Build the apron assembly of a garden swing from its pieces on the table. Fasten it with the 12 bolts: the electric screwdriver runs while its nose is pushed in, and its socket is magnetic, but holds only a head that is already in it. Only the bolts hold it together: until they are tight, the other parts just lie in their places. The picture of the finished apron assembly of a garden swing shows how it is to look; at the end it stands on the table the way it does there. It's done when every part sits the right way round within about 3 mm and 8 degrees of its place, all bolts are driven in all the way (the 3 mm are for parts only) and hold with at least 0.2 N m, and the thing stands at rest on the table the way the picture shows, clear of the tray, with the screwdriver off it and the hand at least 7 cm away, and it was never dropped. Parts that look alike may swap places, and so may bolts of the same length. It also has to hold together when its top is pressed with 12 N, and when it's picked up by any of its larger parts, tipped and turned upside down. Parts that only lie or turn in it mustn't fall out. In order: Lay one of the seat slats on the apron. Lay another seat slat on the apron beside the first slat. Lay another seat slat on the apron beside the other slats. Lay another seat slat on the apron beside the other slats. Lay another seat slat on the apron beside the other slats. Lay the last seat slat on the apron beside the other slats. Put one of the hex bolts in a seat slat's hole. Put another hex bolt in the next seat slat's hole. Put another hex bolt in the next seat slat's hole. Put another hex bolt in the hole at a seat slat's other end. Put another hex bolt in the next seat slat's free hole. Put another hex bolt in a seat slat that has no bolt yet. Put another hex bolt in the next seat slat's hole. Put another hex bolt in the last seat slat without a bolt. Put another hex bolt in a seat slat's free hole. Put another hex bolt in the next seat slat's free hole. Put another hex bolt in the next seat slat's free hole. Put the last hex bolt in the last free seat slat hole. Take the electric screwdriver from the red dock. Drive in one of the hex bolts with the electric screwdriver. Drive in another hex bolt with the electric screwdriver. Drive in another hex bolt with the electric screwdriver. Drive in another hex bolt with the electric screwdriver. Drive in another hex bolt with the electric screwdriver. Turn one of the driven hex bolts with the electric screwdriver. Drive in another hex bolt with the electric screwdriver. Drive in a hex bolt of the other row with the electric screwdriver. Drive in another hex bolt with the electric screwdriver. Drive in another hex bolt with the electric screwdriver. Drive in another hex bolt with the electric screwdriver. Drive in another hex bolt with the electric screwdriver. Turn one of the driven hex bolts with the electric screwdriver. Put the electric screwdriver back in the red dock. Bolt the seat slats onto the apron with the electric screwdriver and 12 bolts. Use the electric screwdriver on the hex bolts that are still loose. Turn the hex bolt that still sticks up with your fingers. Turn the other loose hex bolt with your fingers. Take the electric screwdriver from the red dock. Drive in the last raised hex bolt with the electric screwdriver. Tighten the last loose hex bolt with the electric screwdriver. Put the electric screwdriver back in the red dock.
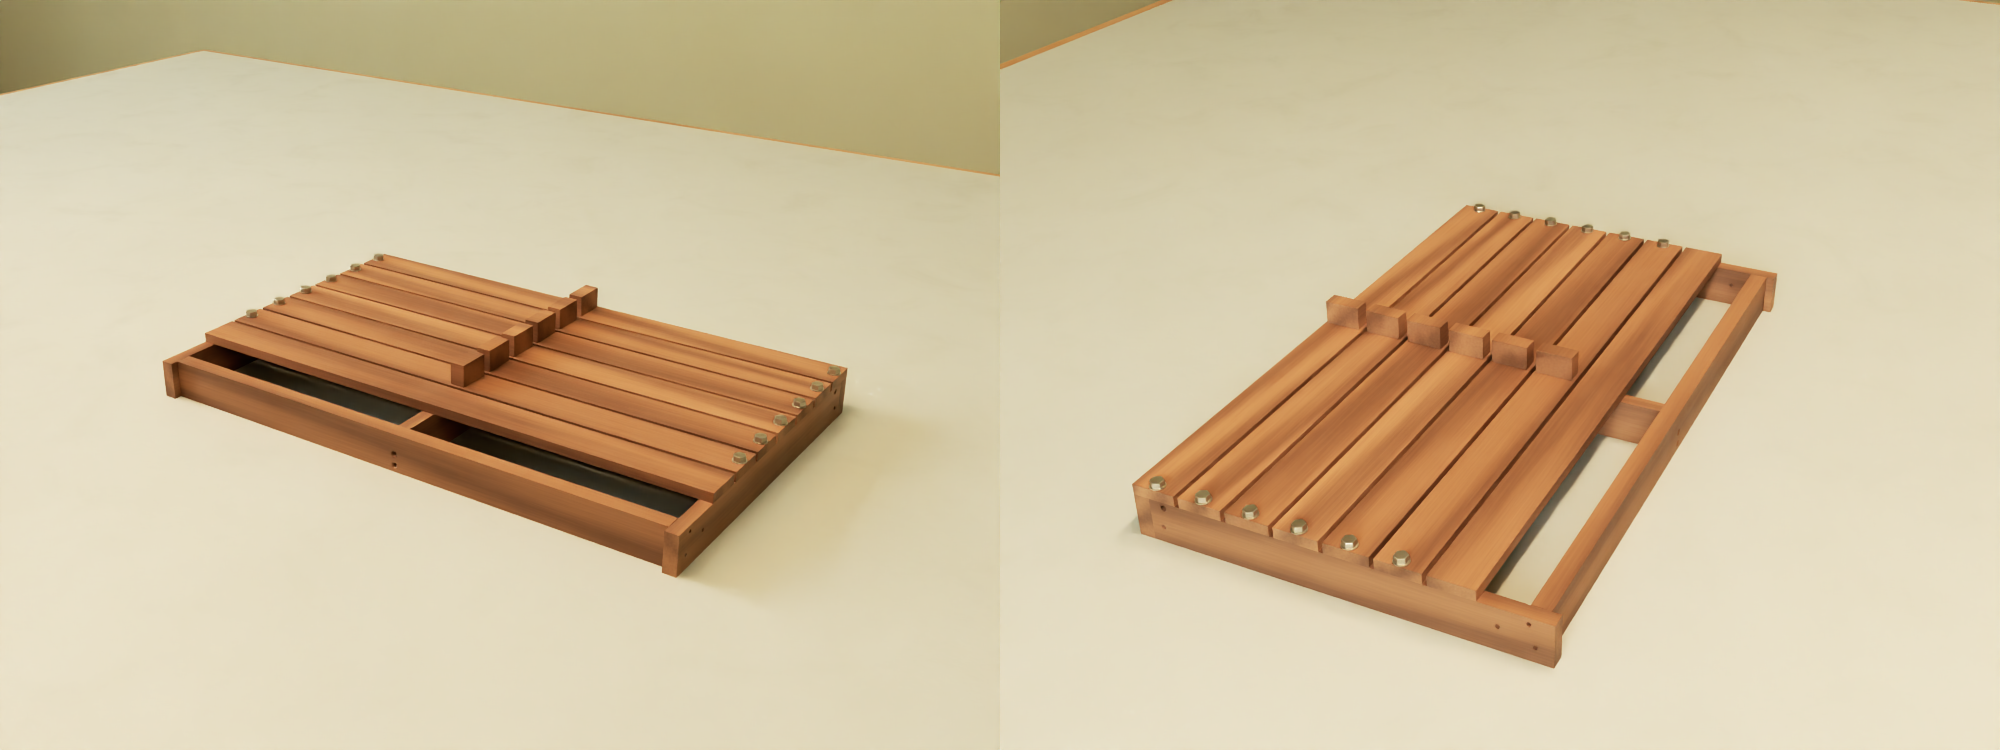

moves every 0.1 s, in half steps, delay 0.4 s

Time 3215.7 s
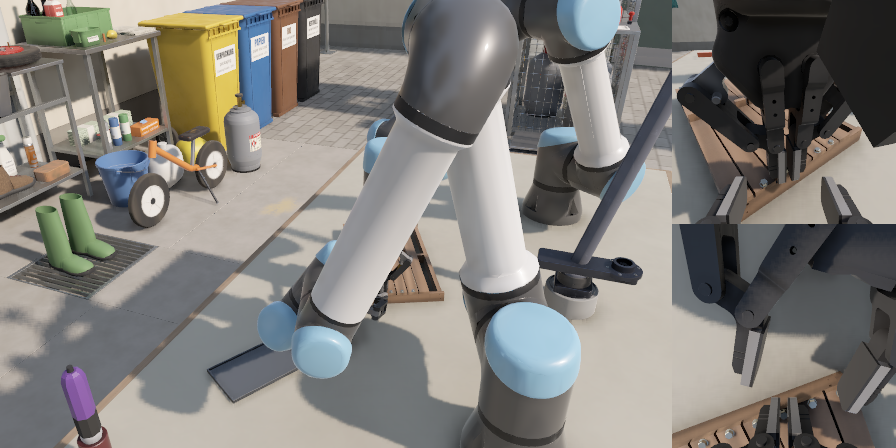C528 R520663488499600499405499531005 L515661480552534579584500445054

hold
hold
hold
hold
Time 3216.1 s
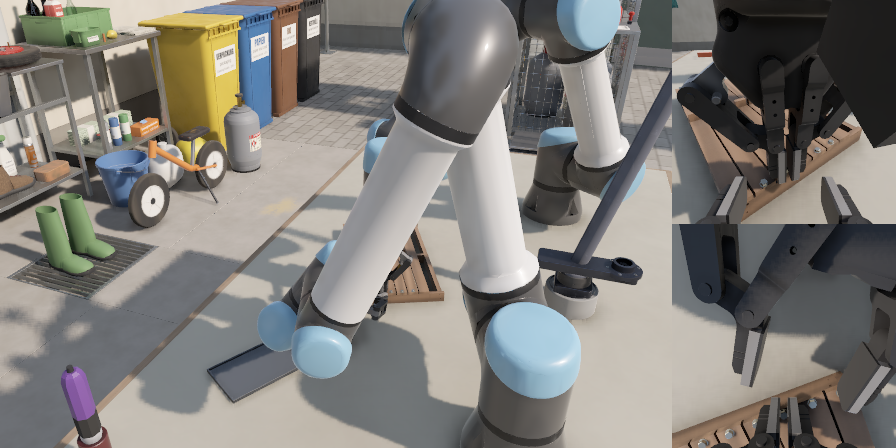C528 R520663488499600499405499531005 L515661480552534579584500445054

R506540506502498499500
R506540506501496497500
R506540506501492497500
hold
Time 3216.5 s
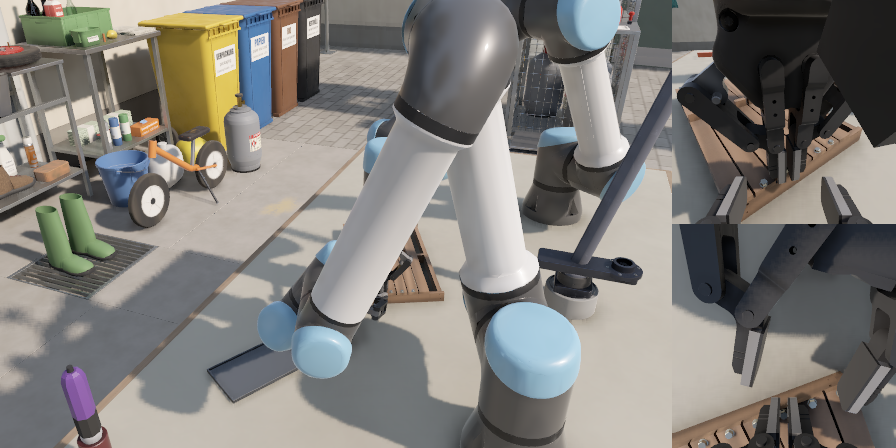C528 R520663488499600499405499531005 L515661480552534579584500445054

R506542506501494497500
hold
hold
hold
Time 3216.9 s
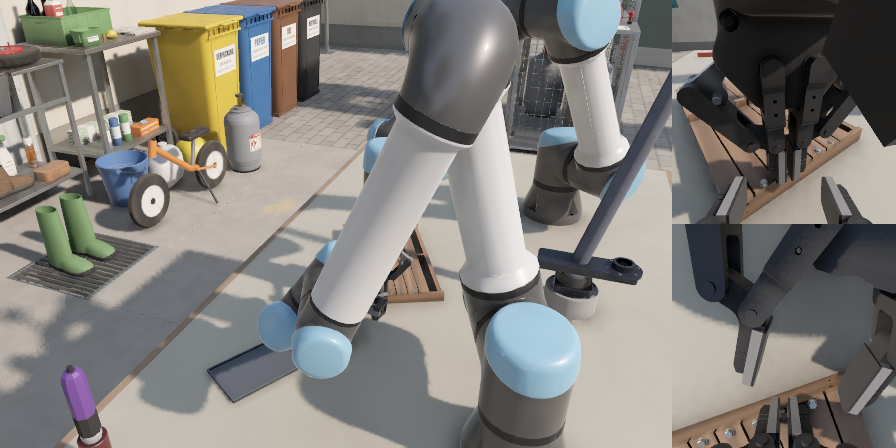C528 R520663488499600499404499529005 L515661480552534579584500445054

hold
hold
hold
hold
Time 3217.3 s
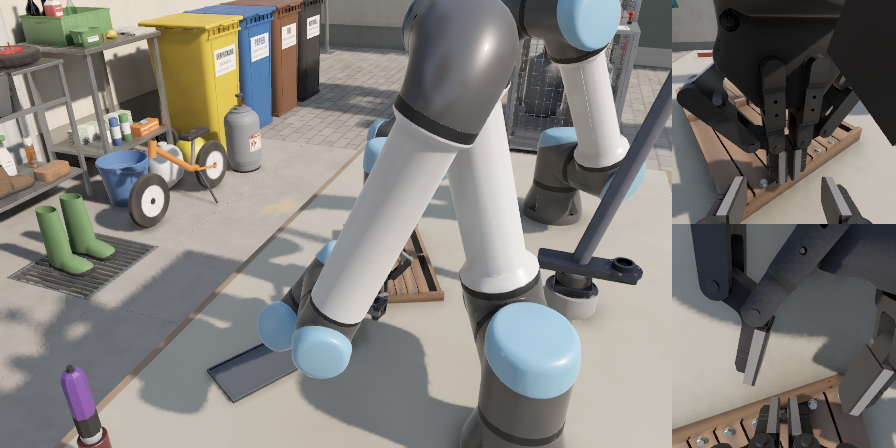C528 R520663488499600499404499528005 L515661480552534579584500445054

hold
hold
hold
hold
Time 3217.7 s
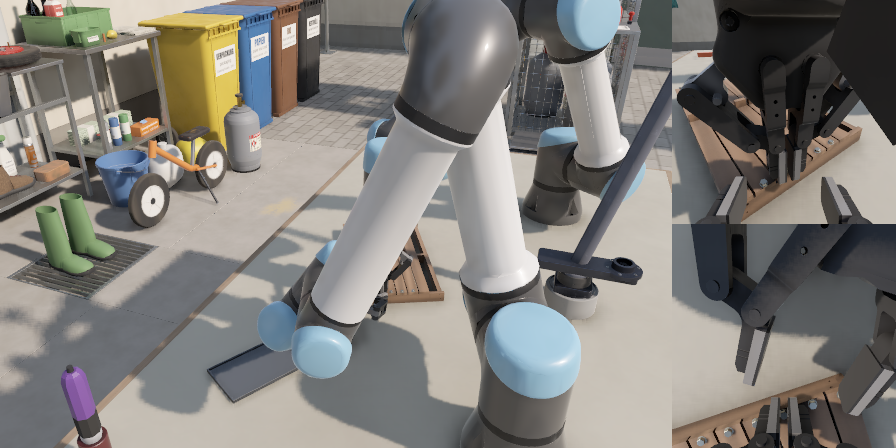C528 R520663488499600499404499527005 L515661480552534579584500445054

hold
hold
hold
hold
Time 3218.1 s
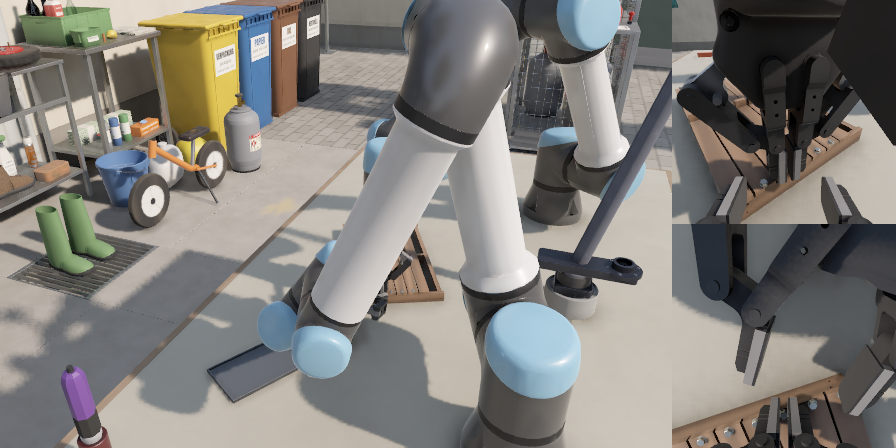C528 R520663488499600499404499527005 L515661480552534579584500445054

hold
hold
hold
hold
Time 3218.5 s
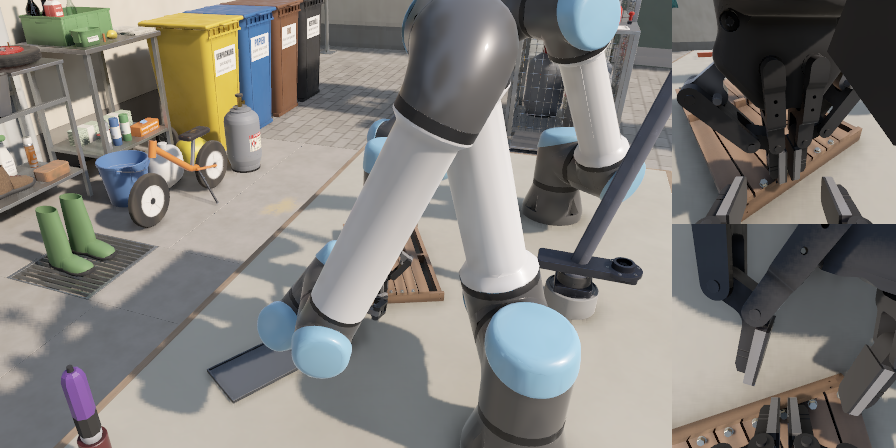C528 R520663488499600499404499527005 L515661480552534579584500445054

hold
hold
hold
hold
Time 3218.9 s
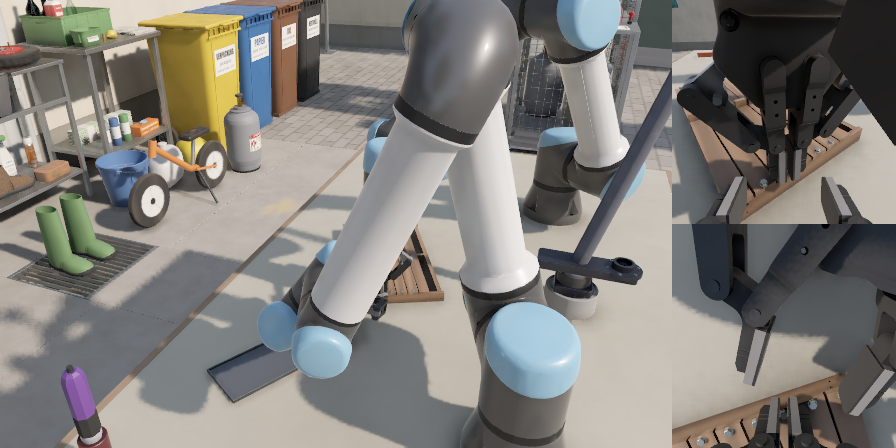C528 R520663488499600499404499527005 L515661480552534579584500445054

hold
hold
hold
hold
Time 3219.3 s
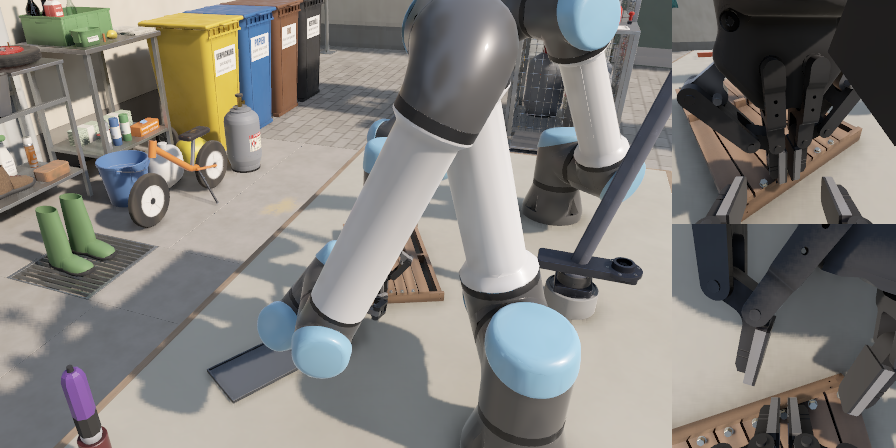C528 R520663488499600499404499527005 L515661480552534579584500445054

hold
hold
hold
hold
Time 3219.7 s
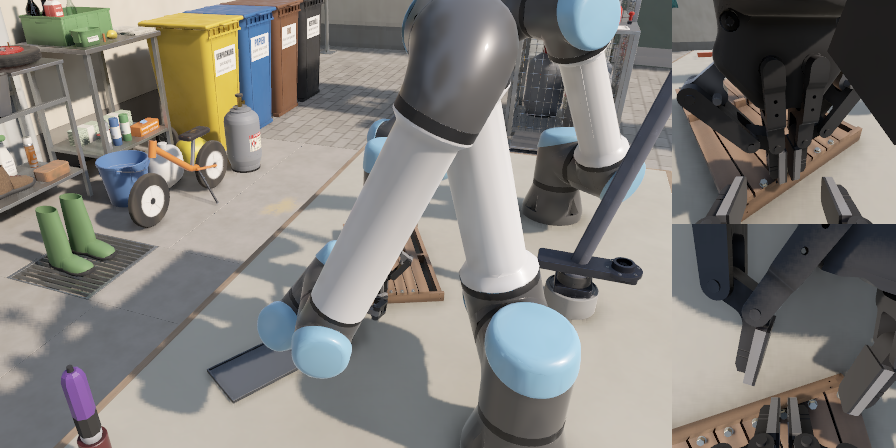C528 R520663488499600499404499527005 L515661480552534579584500445054

hold
hold
hold
hold
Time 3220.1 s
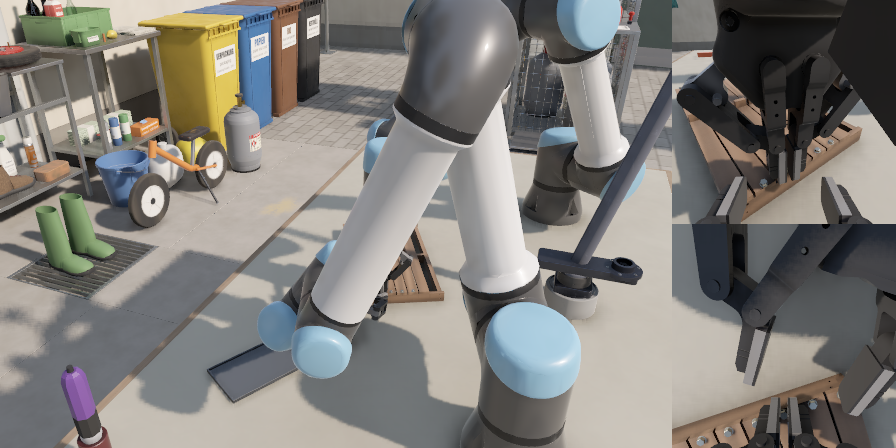C528 R520663488499600499404499527005 L515661480552534579584500445054

hold
hold
hold
hold
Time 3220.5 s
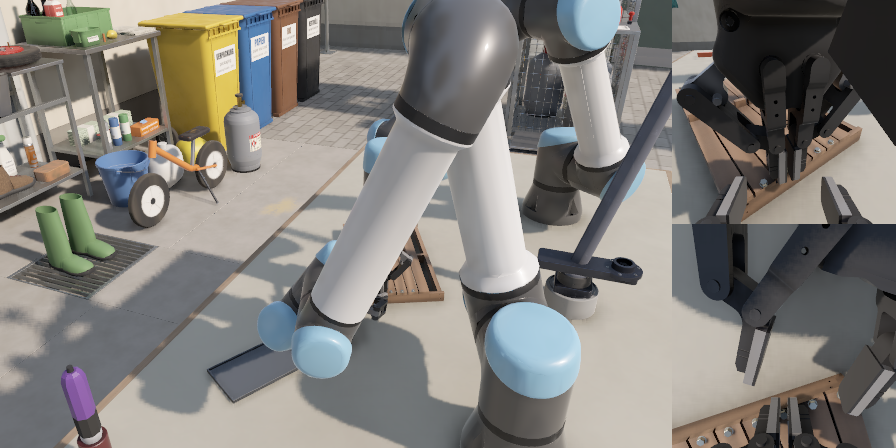C528 R520663488499600499404499527005 L515661480552534579584500445054

hold
hold
hold
hold
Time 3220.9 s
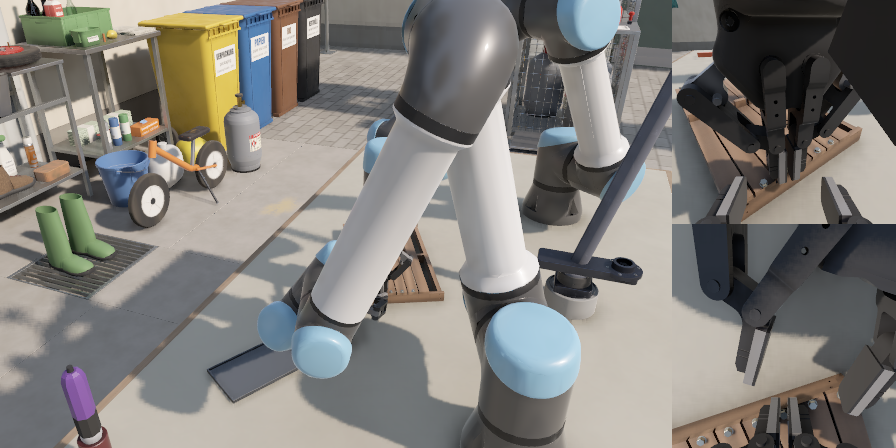C528 R520663488499600499404499527005 L515661480552534579584500445054

hold
hold
hold
hold
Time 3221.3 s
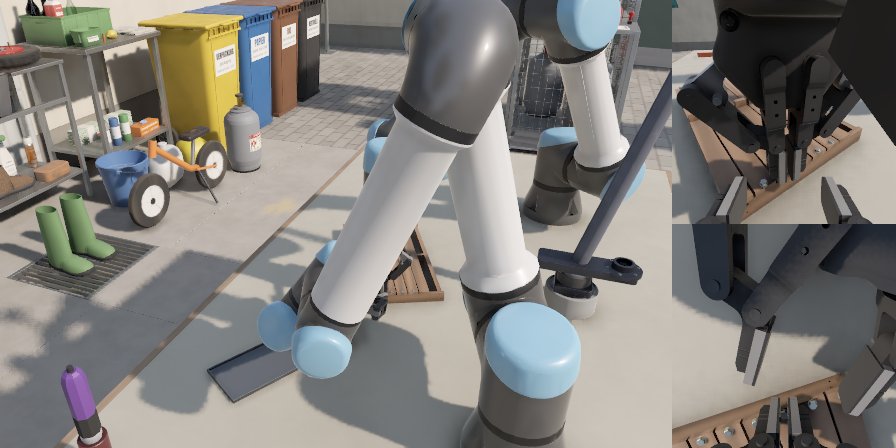C528 R520663488499600499404499527005 L515661480552534579584500445054

hold
hold
hold
hold
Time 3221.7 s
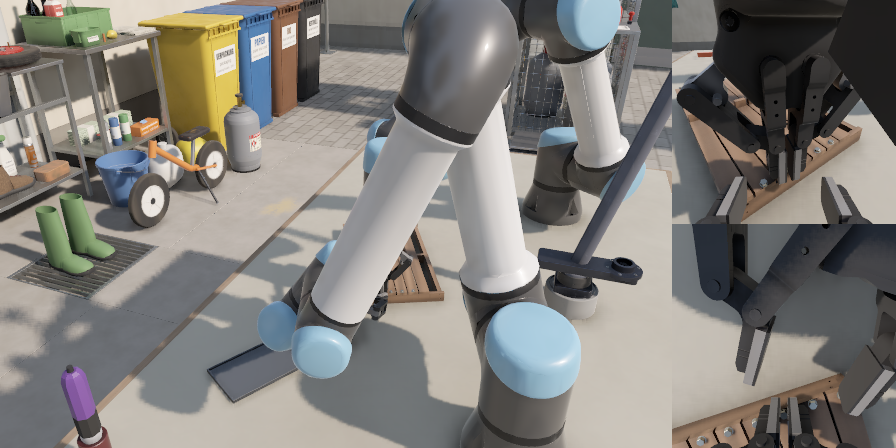C528 R520663488499600499404499527005 L515661480552534579584500445054

hold
hold
hold
hold
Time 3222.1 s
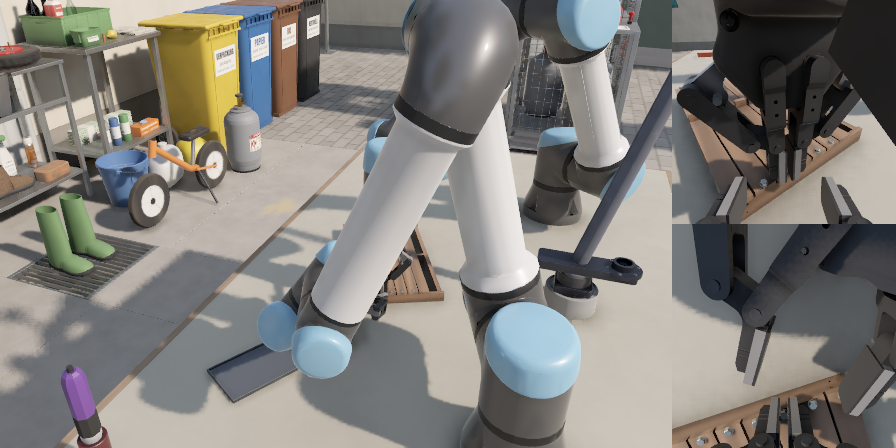C528 R520663488499600499404499527005 L515661480552534579584500445054

hold
hold
hold
hold
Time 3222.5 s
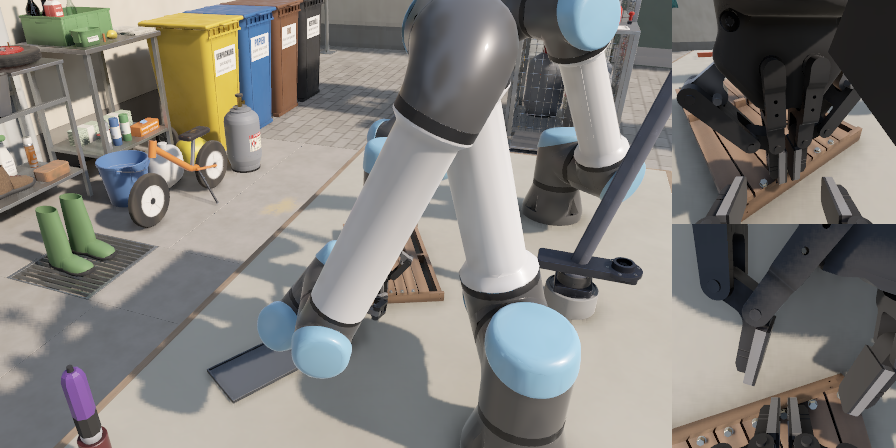C528 R520663488499600499404499527005 L515661480552534579584500445054

hold
hold
hold
hold
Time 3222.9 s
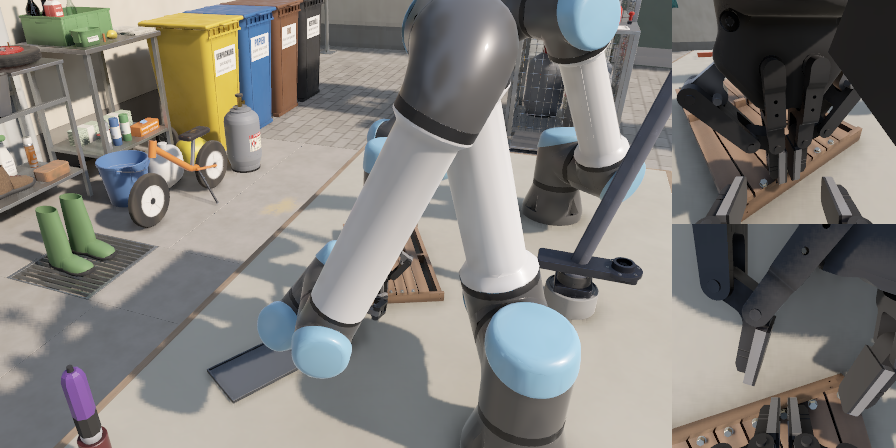C528 R520663488499600499404499527005 L515661480552534579584500445054

hold
hold
hold
hold
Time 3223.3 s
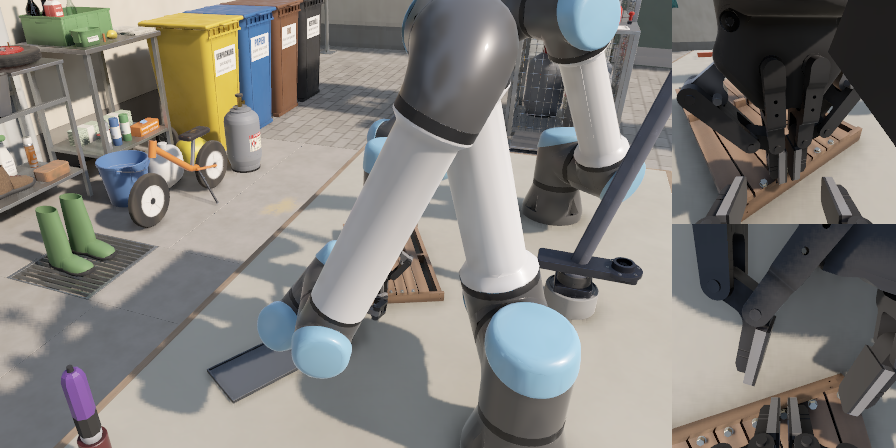C528 R520663488499600499404499527005 L515661480552534579584500445054

hold
hold
hold
hold
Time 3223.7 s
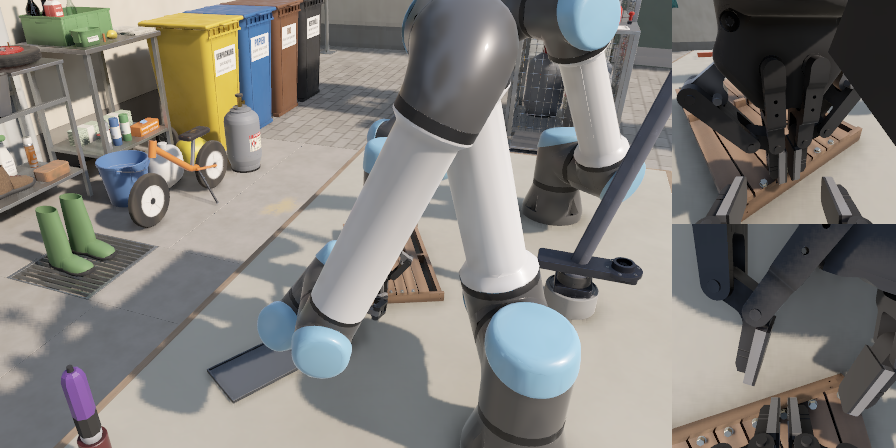C528 R520663488499600499404499527005 L515661480552534579584500445054

hold
hold
hold
hold
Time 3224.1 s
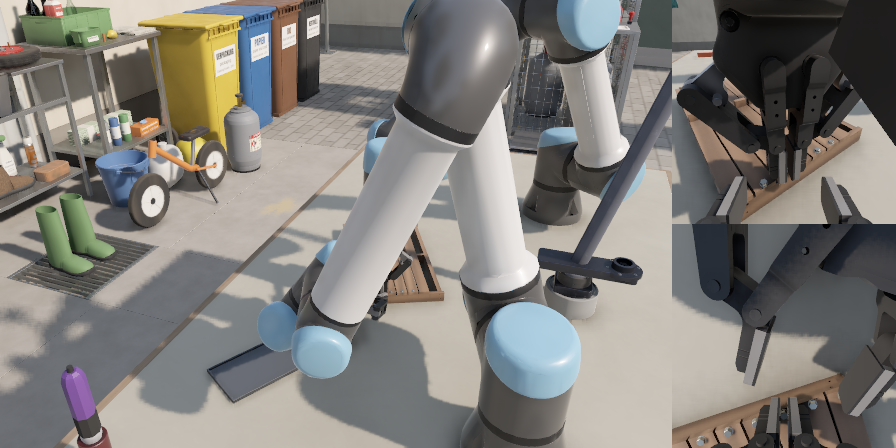C528 R520663488499600499404499527005 L515661480552534579584500445054

hold
hold
hold
hold
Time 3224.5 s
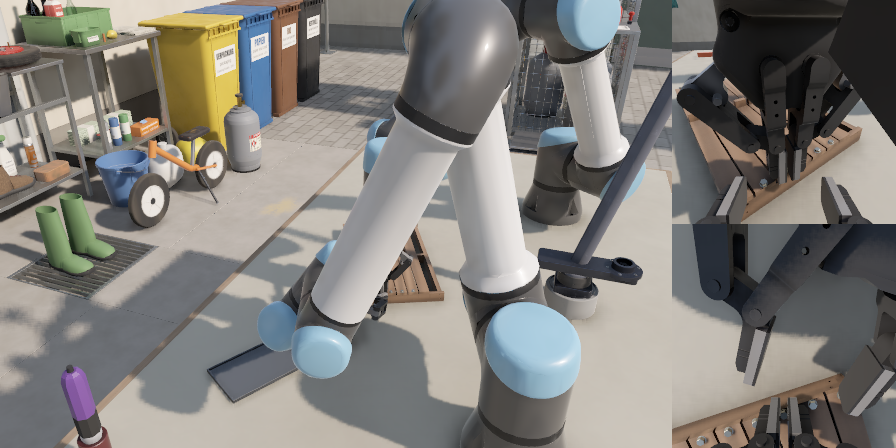C528 R520663488499600499404499527005 L515661480552534579584500445054

hold
hold
hold
hold
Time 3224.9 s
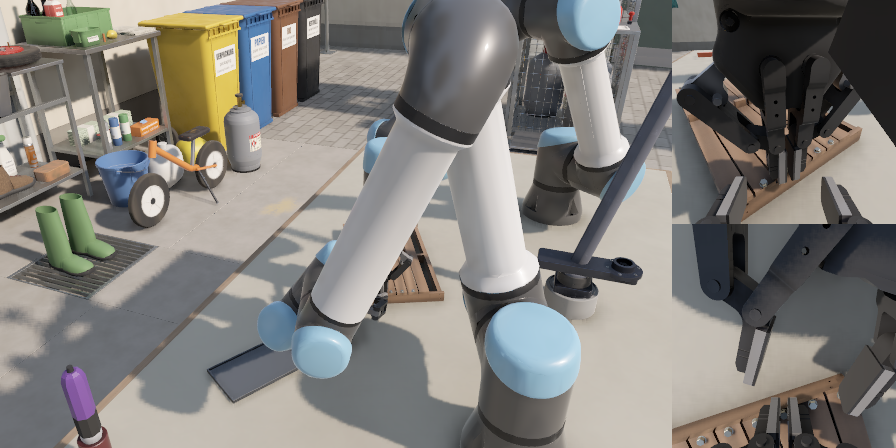C528 R520663488499600499404499527005 L515661480552534579584500445054

hold
hold
hold
hold
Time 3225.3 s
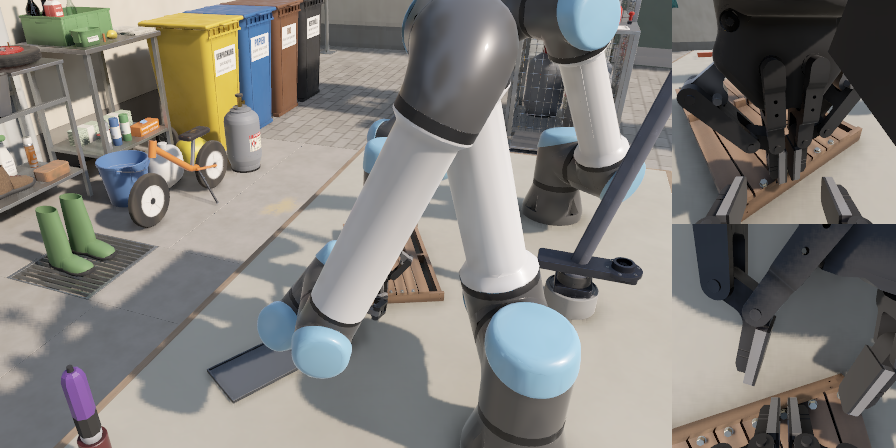C528 R520663488499600499404499527005 L515661480552534579584500445054

hold
hold
hold
hold
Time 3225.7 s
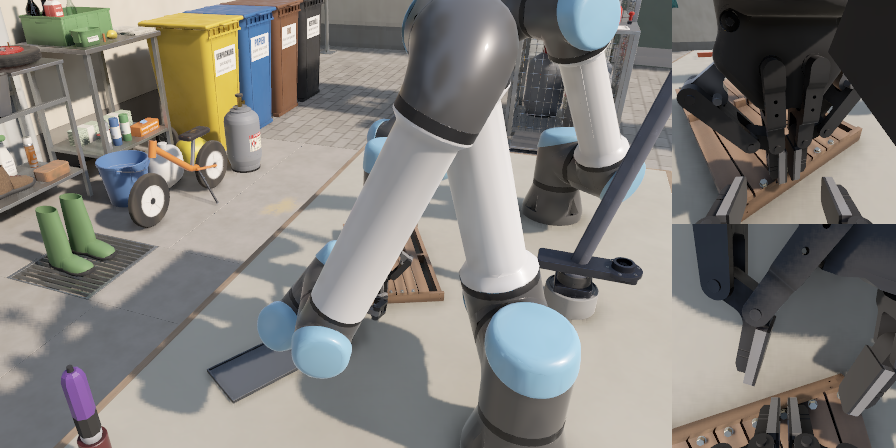C528 R520663488499600499404499527005 L515661480552534579584500445054

hold
hold
hold
hold
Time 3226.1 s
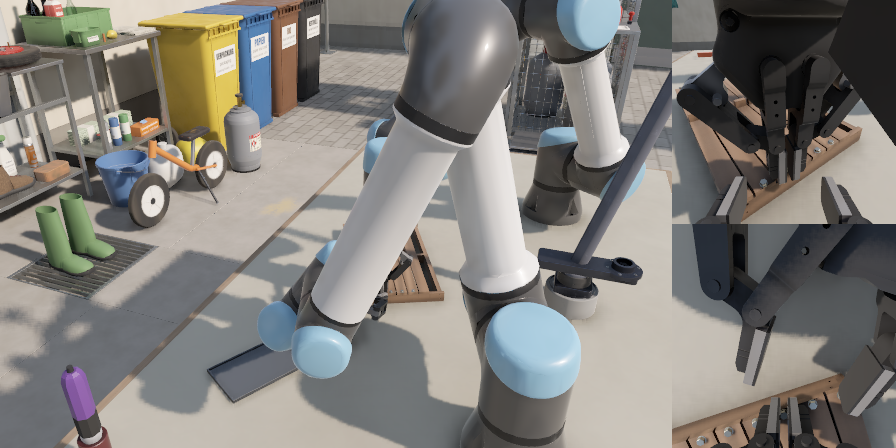C528 R520663488499600499404499527005 L515661480552534579584500445054

hold
hold
hold
hold
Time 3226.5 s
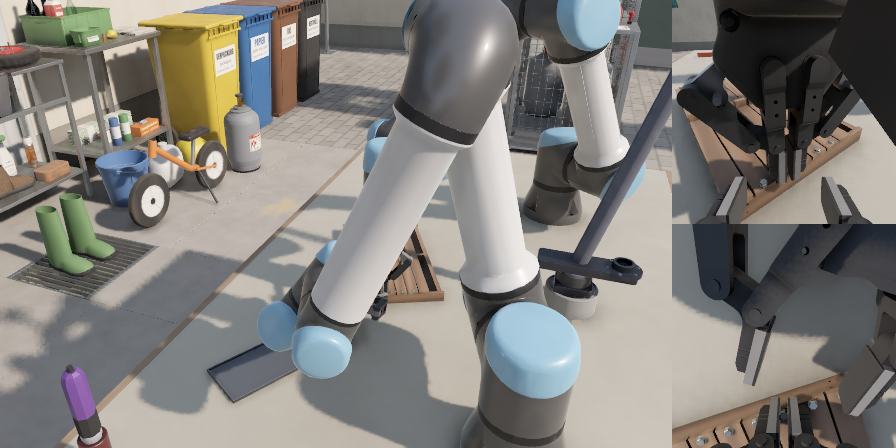C528 R520663488499600499404499527005 L515661480552534579584500445054

hold
hold
hold
hold
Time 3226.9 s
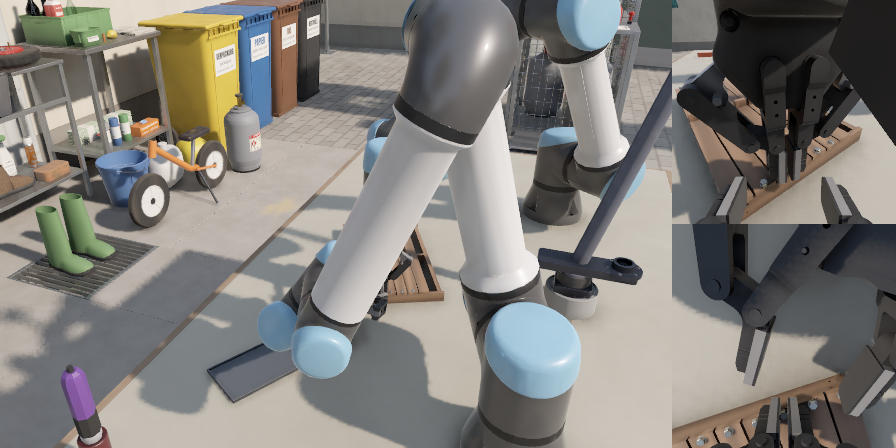C528 R520663488499600499404499527005 L515661480552534579584500445054

hold
hold
hold
hold
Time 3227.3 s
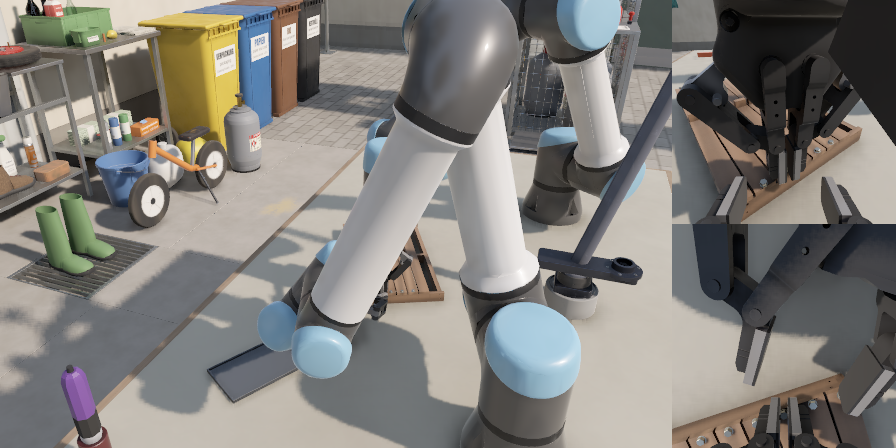C528 R520663488499600499404499527005 L515661480552534579584500445054

hold
hold
hold
hold
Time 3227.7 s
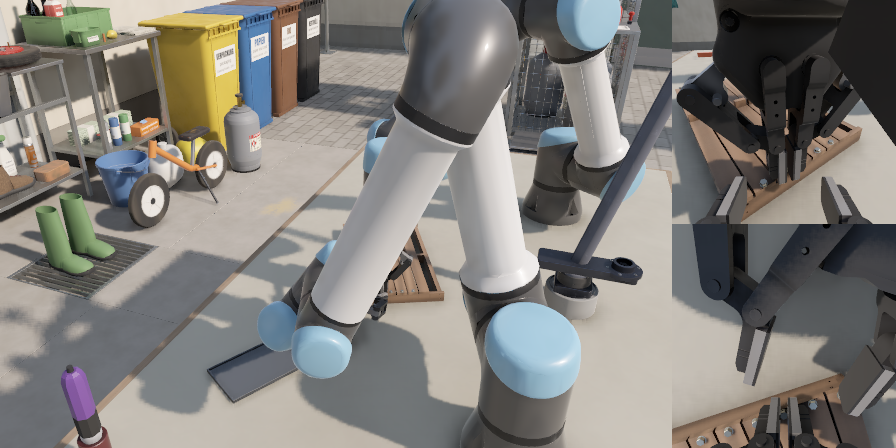C528 R520663488499600499404499527005 L515661480552534579584500445054

hold
hold
hold
hold
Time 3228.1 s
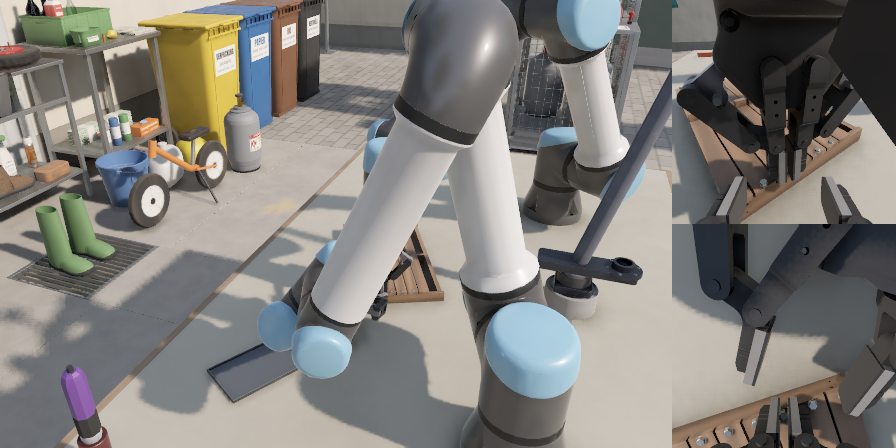C528 R520663488499600499404499527005 L515661480552534579584500445054

hold
hold
hold
hold
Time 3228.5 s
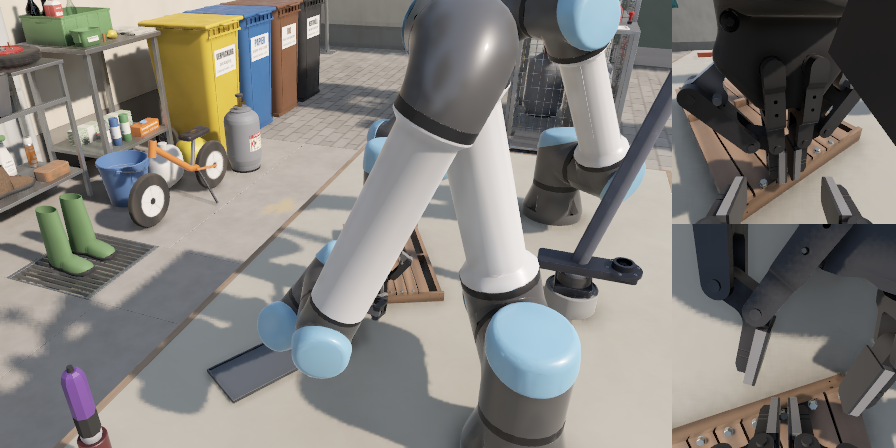C528 R520663488499600499404499527005 L515661480552534579584500445054

hold
hold
hold
hold
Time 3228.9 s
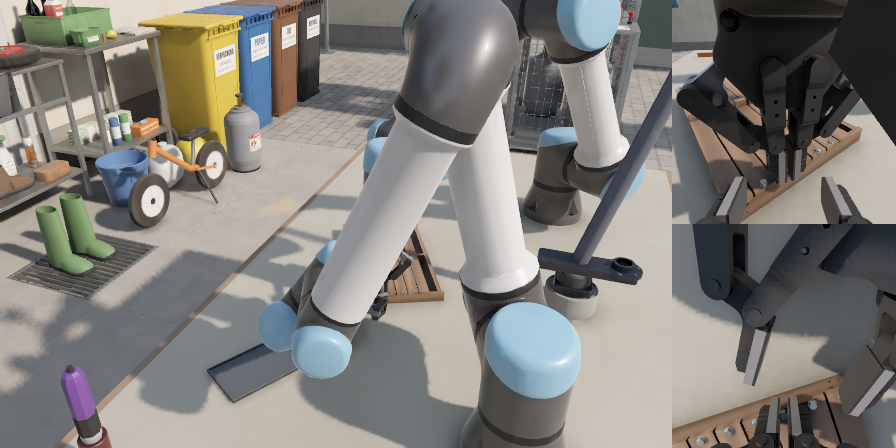C528 R520663488499600499404499527005 L515661480552534579584500445054

hold
hold
hold
hold
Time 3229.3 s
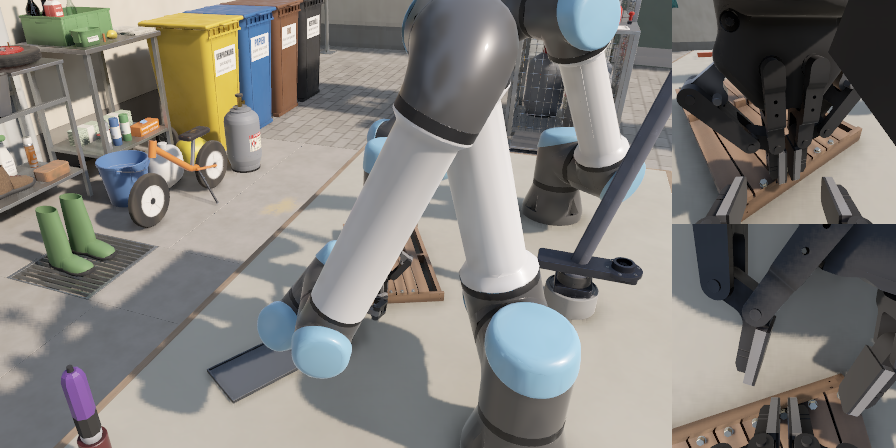C528 R520663488499600499404499527005 L515661480552534579584500445054

hold
hold
hold
hold
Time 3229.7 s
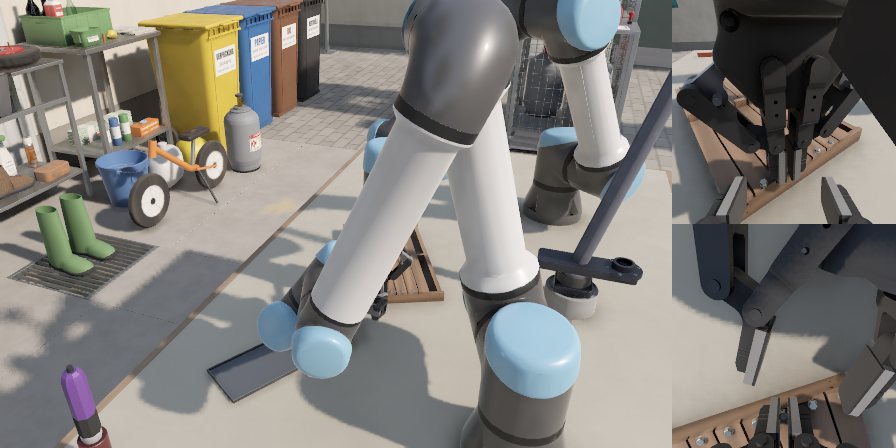C528 R520663488499600499404499527005 L515661480552534579584500445054

hold
hold
hold
hold
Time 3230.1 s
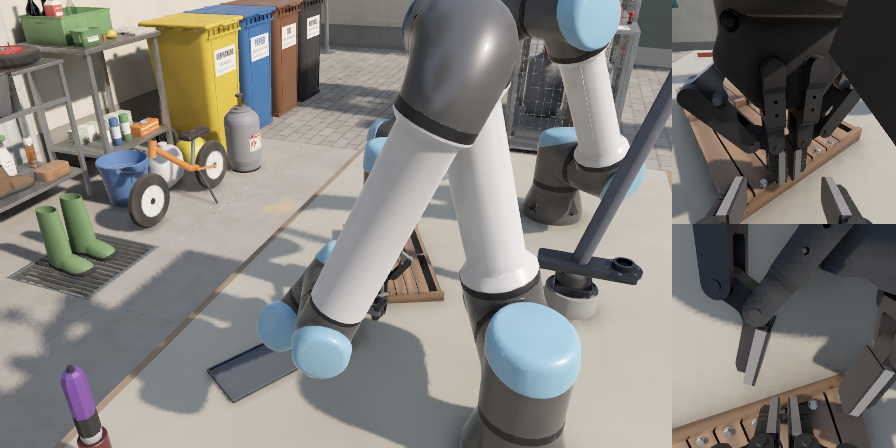C528 R520663488499600499404499527005 L515661480552534579584500445054

hold
hold
hold
hold
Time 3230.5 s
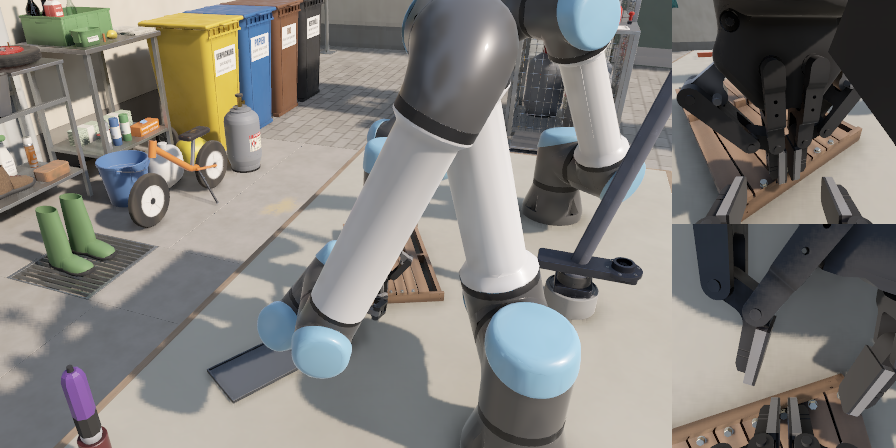C528 R520663488499600499404499527005 L515661480552534579584500445054

hold
hold
hold
hold
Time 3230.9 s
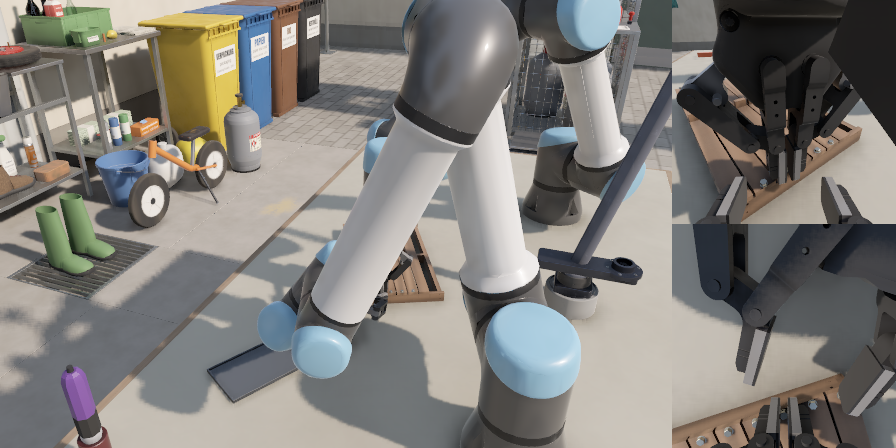C528 R520663488499600499404499527005 L515661480552534579584500445054

hold
hold
hold
hold
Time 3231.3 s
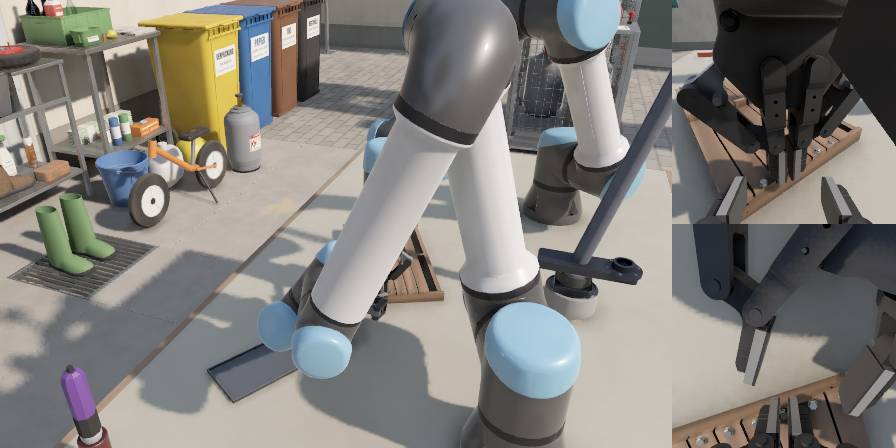C528 R520663488499600499404499527005 L515661480552534579584500445054

hold
hold
hold
hold
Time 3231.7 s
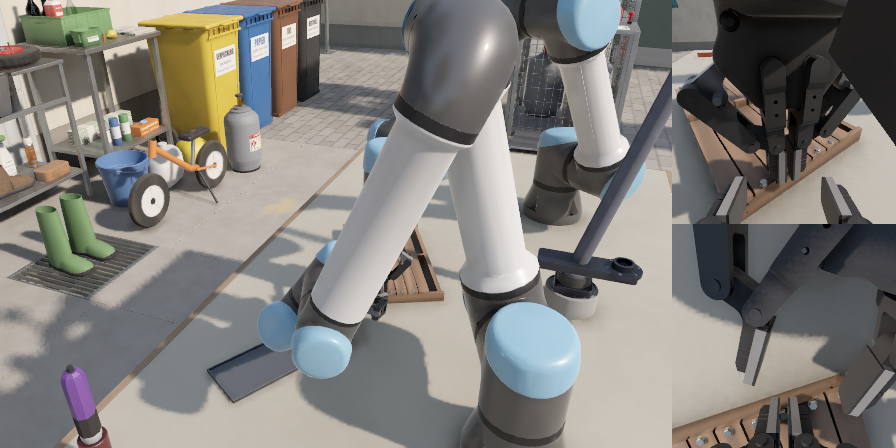C528 R520663488499600499404499527005 L515661480552534579584500445054

hold
hold
hold
hold
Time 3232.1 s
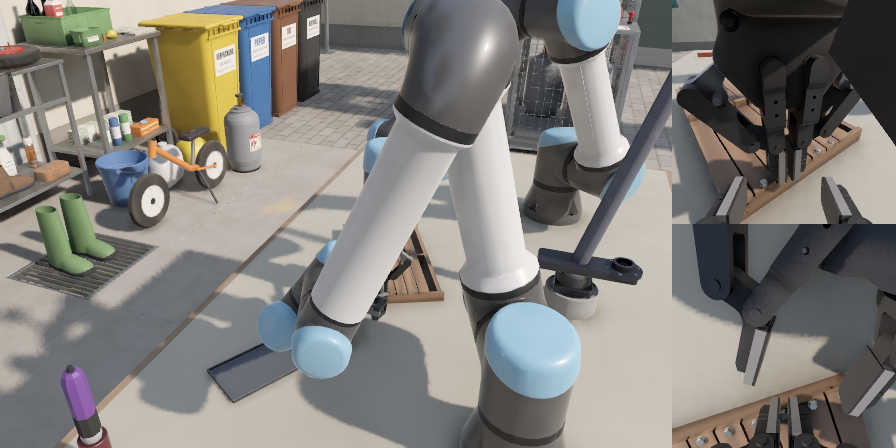C528 R520663488499600499404499527005 L515661480552534579584500445054

hold
hold
hold
hold
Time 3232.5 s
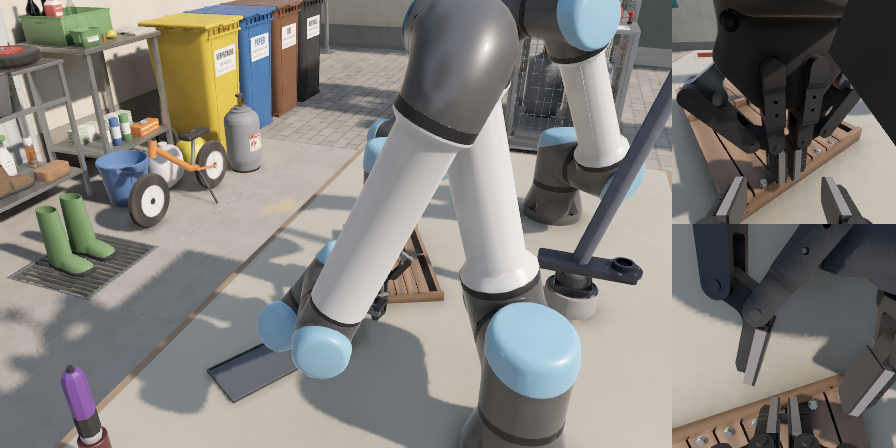C528 R520663488499600499404499527005 L515661480552534579584500445054

hold
hold
hold
hold
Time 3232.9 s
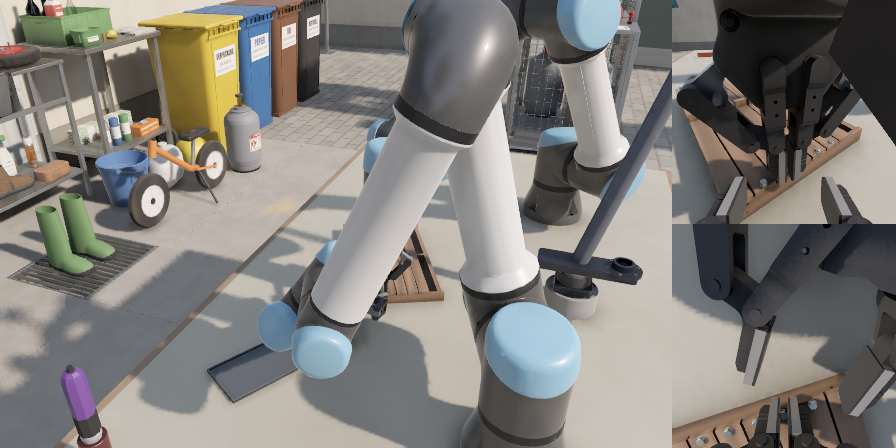C528 R520663488499600499404499527005 L515661480552534579584500445054

hold
hold
hold
hold
